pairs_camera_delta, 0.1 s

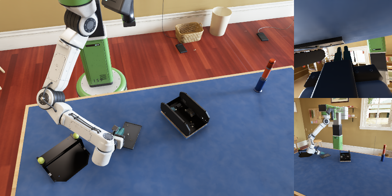R -135 168 1213, 25 -33 91, -96 -21 19, 9. Base. Camera 1819, 0 -66 -75

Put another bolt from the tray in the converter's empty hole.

position x=+12 y=+3 z=-2 grip=+1
